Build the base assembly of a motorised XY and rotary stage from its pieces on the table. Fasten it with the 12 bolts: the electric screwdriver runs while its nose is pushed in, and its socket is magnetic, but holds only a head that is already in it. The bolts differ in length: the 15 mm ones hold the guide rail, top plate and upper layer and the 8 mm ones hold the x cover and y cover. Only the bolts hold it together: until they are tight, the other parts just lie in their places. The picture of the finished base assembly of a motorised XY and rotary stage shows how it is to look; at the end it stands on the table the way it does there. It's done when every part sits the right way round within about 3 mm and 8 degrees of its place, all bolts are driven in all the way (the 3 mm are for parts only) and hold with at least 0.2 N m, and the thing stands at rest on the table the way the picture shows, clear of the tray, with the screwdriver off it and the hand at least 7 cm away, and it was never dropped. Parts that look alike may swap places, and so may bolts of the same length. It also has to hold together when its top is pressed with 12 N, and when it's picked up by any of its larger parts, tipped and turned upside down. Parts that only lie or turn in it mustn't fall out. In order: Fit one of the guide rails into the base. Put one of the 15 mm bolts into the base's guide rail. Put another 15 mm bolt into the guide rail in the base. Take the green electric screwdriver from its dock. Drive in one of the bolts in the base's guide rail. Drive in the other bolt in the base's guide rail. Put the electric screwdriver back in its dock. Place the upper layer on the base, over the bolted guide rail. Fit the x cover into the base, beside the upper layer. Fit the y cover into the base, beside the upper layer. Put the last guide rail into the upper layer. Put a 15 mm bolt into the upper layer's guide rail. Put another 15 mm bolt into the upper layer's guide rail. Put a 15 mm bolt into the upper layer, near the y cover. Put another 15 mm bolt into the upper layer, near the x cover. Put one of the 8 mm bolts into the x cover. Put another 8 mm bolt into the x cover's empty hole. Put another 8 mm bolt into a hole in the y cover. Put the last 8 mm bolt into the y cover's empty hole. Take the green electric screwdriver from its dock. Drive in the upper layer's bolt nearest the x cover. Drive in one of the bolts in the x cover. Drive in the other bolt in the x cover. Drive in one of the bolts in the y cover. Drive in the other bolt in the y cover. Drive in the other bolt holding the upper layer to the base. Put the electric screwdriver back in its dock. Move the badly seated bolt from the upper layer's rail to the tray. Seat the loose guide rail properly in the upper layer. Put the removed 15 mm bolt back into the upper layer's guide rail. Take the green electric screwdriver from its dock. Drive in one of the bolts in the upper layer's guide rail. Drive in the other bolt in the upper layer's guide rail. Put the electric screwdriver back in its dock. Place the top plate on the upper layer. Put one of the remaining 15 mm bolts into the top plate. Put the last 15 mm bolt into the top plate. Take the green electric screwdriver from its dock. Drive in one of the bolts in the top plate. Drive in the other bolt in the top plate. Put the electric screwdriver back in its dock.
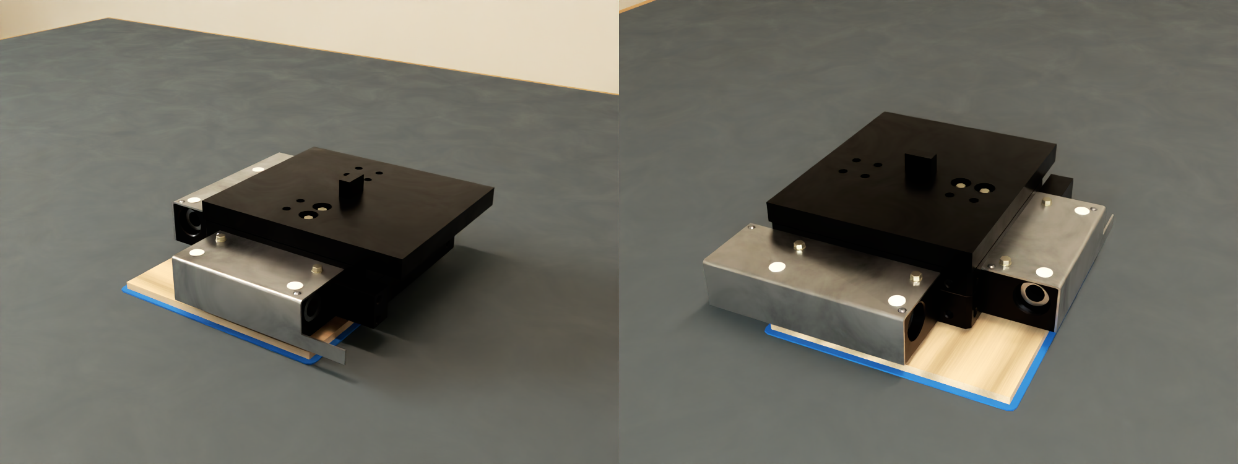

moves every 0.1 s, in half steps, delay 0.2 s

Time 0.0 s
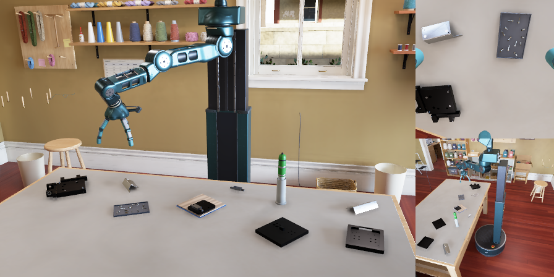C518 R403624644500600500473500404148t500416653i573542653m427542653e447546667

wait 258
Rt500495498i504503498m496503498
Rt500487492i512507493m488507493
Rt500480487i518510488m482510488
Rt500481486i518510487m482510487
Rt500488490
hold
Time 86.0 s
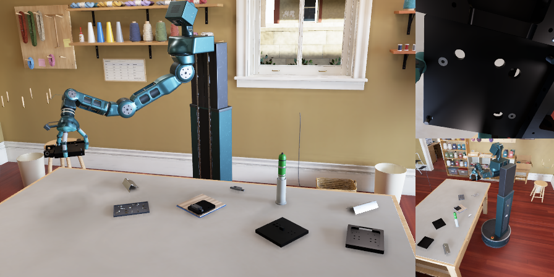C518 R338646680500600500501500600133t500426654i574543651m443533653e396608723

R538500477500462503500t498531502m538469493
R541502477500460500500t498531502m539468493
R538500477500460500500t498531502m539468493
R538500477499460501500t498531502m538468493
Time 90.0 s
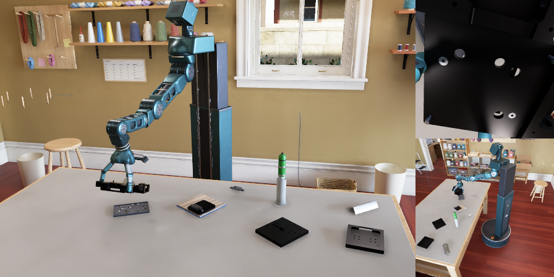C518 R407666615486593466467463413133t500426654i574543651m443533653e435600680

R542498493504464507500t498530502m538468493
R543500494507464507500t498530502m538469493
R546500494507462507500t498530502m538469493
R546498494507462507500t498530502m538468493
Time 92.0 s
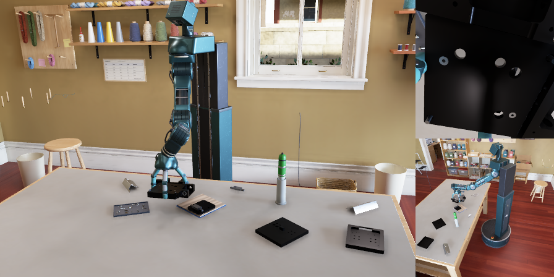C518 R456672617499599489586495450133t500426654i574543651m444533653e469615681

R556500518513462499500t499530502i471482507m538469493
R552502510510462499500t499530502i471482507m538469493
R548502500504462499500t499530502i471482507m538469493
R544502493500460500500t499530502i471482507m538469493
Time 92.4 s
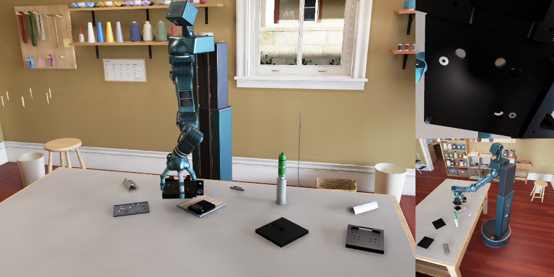C518 R468674622500600498597499474133t500426654i574543651m444533653e476618684

R542502493500460500500t499530502i471482507m538469493
R543502494500460500500t499530502i471482507m538469493
R544500493500462500500t499530502i471482507m538469493
R544502493500462500500t499530502i471482507m538469493
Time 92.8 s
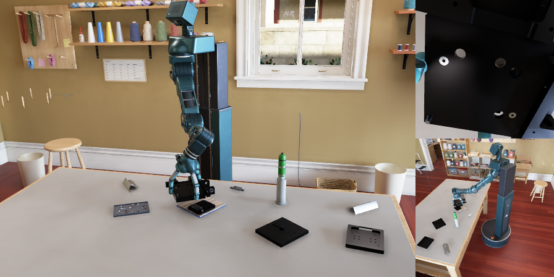C518 R477676621500600500600500502133t500426654i574543651m444533653e481620686

R544502493500462500500t499530502i471482507m538469493
R539510495501466499500t499530502i471482507m538469493
R531518496501472499500t499530502i471482507m538469493
R519526497500482500500t499530502i471482507m538469493
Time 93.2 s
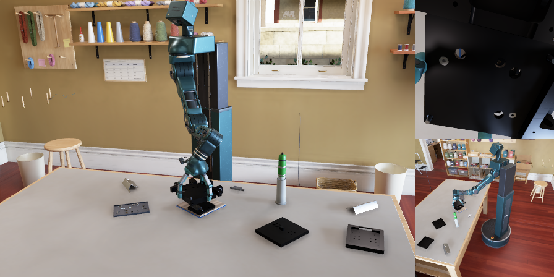C518 R486677619500600500595500530133t500426654i574543651m444533653e485622688

R509528498500490500500t499530502i471482507m538469493
R501520501t499530502i470482507m538469493
R500506503t499530502i470482507m538469493
Rt499530502i470482507m538469493
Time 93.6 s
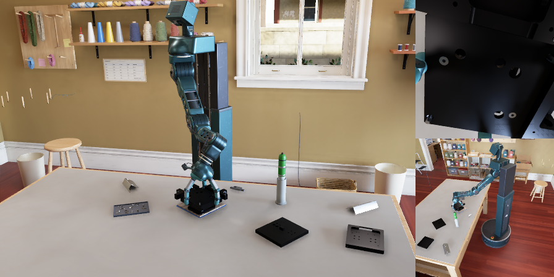C518 R491683618500600500590500544133t500426654i574543651m444533653e487622689

Rt499530502i470482507m538469493
Rt499530502i470482507m538469493
Rt499530502i470482507m538469493
Rt499530502i470482507m538469493
Rt499530502i470482507m538469493
Rt499530502i470482507m538469493
Rt499530502i470482507m538469493
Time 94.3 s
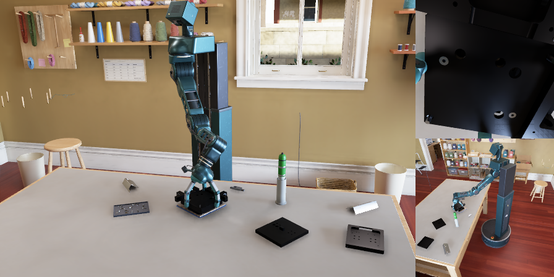C518 R491685618500600500590500544133t500426654i574543651m444533653e487622689

R500492500501500501500t499530502i470482507m538469493
Rt499529502i470482507m538469493
Rt499529502i470481507m538469493
R500494503t499529502i470481507m538469493
Rt499529502i470481507m538469493
Rt499529502i470481507m538469493
Rt499529502i470481507m538469493
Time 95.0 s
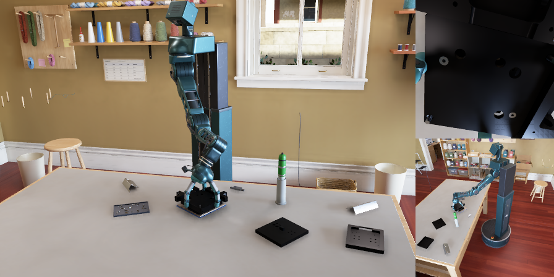C518 R491685618500600500590500544133t500426654i574543651m444533653e487622689

R500496503t499529502i470481507m538469493
R500502503t499529502i470481507m538469493
R500506503t499529502i470481507m538469493
R500506500t499529502i470481507m538469493
R500506500t499529502i470481507m538469493
R499508501t499529502i470481507m538469493
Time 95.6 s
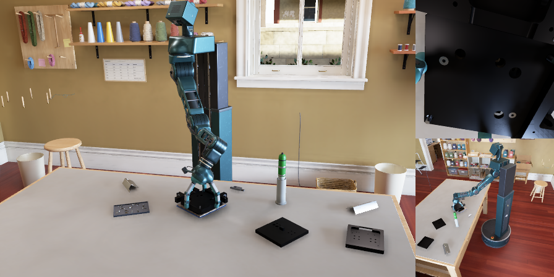C518 R491687618500600500590500544133t500426654i574543651m444533653e487622689

R500508503t499529502i470481507m538469493
R500506503t499529502i470481507m538469493
R500506500t499529502i470481507m538469493
R500510503t499529502i470481507m538469493
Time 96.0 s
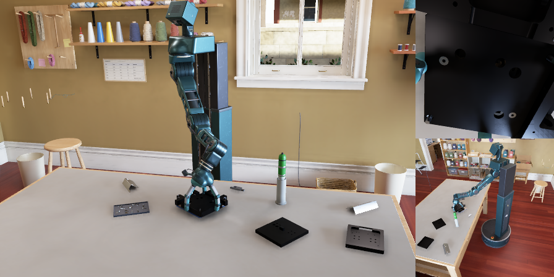C518 R491690618500600500590500544133t500426654i574543651m444533653e487621689

R500514503t499529501i469481506m538470493
R500516506t499531498i465478507m536471491
R498518507t500528498i454473507m536479491
Ri453473508
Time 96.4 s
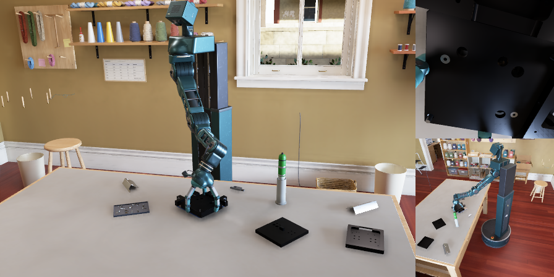C518 R491691617500600498590501544126t500431655i575543650m449529654e487620688

Rt500528499i452472507m535480491
Ri451472506m535480490
Rt500529499
Ri452472507m535480491
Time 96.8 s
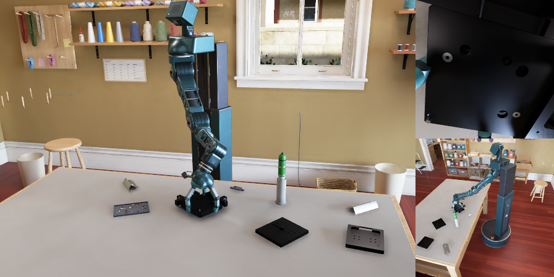C518 R491691616501600498590500544125t500433653i577544649m451528653e487619687

hold
hold
hold
hold
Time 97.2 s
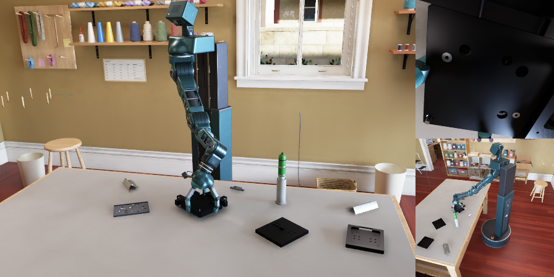C518 R491691617501600499590500544125t500433653i577544649m451528653e487619687

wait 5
R498512513
R498506513
R498502513
Ri452472506
hold
hold
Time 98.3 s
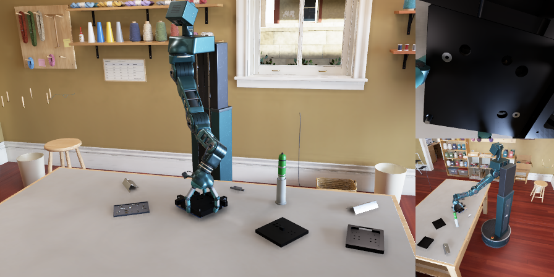C518 R491691617501600499590500544125t500432653i576544649m451528653e487620687

hold
hold
hold
hold
hold
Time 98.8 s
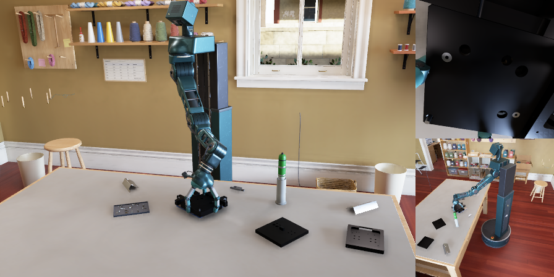C518 R491691617501600499590500544125t500432653i576544649m451528653e487620687

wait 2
R499502511504500502500
R501500513506496500500
R501500513506496498500
hold
R499500511506498500500
Ri452473506
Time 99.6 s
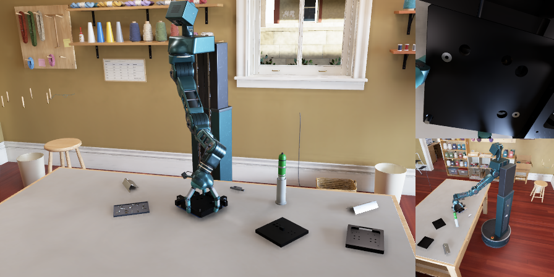C518 R491691617502600500589498546125t500432653i576544649m451528653e487620688

Rm535479491
Rm535479491
Rm535479491
Rm535479491
Ri452473506m535479491
Ri452473506m535479491
Ri452473506m535479491
R501498513i452473506m535479491
Ri452473506m535479491
R502498511i452473506m535479491
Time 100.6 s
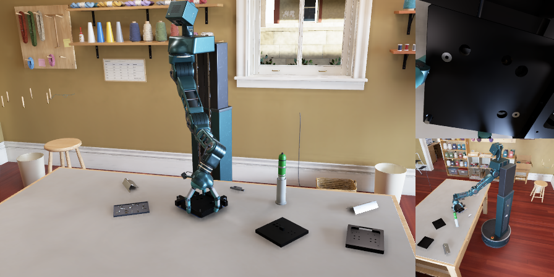C518 R491691617502600500588498547125t500432653i576544649m451528653e487620687

Ri452473506m535479491
Ri452473506m535479491
Ri452473506m535479491
Ri452473506m535479491
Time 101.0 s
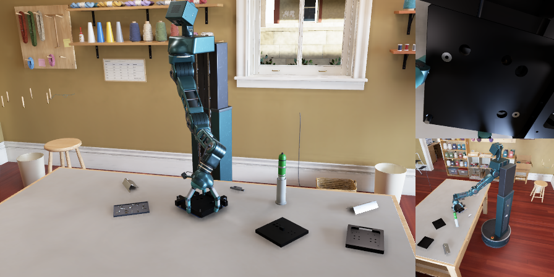C518 R491691617502600500588498547125t500432653i576544649m451528653e487620687

Ri452473506m535479491
Ri452473506m535479491
R502500511i452473506m535479491
R502506511i452473506m535479491
R502512511i452473506m535479491
R502518511i452473507m535479491
R501520513i453473506
Rt500530499
